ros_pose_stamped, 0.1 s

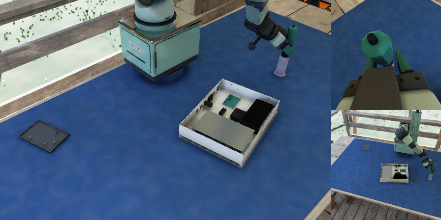R 360 365 122, 36 65 -67, 87 -48 1, 56. Camera 876 -760 830, -55 49 -68, 67 74 0
pose: {position: {x: 0.3601, y: 0.3648, z: 0.1221}, orientation: {x: -0.787, y: -0.465, z: -0.350, w: 0.203}}
gripper: {position: 0.0562}

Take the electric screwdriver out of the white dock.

gripper: {position: 0.0162}
